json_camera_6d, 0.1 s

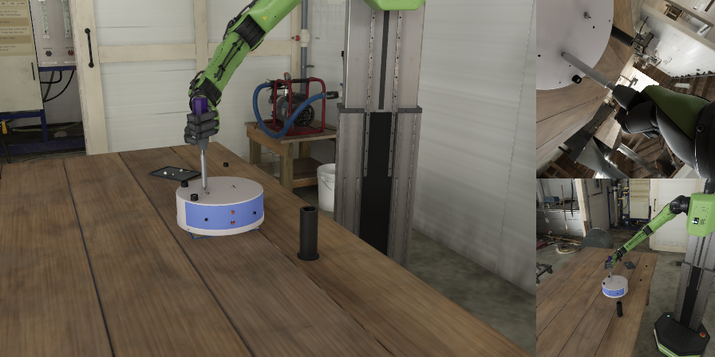R -192 -100 1175, -58 38 -72, 81 30 -50, 0, tips 36 65 102, 20 37 69, 5 37 68, -9 32 65. Base. Camera 508, -1 -95 -31
{"arm": {"position": [-0.192, -0.100, 1.175], "rotation": [-0.021, 0.874, 0.485, 0.812, 0.298, -0.502], "gripper": 0.000, "thumb": [0.036, 0.065, 0.102], "index": [0.020, 0.037, 0.069], "middle": [0.005, 0.037, 0.068], "ring": [-0.009, 0.032, 0.065]}, "base": [0.000, 0.000, 0.000]}

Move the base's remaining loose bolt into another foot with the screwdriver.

{"arm": {"position": [-0.193, -0.100, 1.177], "rotation": [-0.020, 0.873, 0.488, 0.812, 0.299, -0.502], "gripper": 0.000, "thumb": [0.034, 0.071, 0.098], "index": [0.021, 0.045, 0.054], "middle": [0.006, 0.044, 0.056], "ring": [-0.010, 0.042, 0.049]}, "base": [0.000, 0.000, 0.000]}
